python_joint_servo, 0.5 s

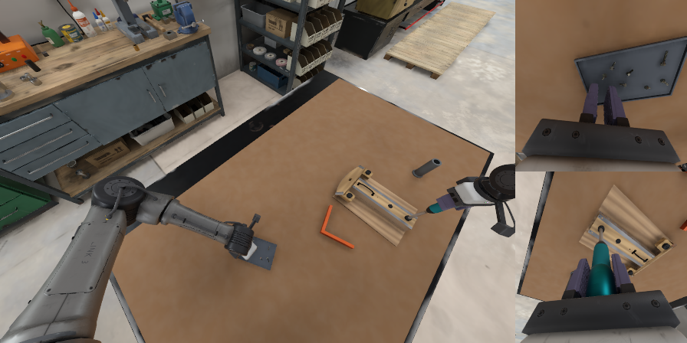R joints 79 87 -90 93 88 -79 6, 412 -606 233, 1 -1 -100, -1 100 -1, 34. L joints 71 21 -120 117 55 -68 -113, 308 54 35, 0 0 -100, -65 -76 0, 14. Torso joints 381. Base. Head 0 60. Camera 227 0 753, 50 0 -87, 0 -100 0
right.servo_j([1.386, 1.522, -1.578, 1.623, 1.541, -1.373, 0.102])
right.gripper.move(0.034)
left.servo_j([1.238, 0.364, -2.097, 2.040, 0.960, -1.185, -1.969])
left.gripper.move(0.014)
torso.move(0.381)
base.move(0.000, 0.000, 0.000)
head.move(0.001, 1.046)

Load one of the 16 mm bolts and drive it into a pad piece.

right.servo_j([1.373, 1.493, -1.580, 1.824, 1.280, -1.454, 0.368])
right.gripper.move(0.000)
left.servo_j([1.237, 0.363, -2.096, 2.038, 0.960, -1.185, -1.969])
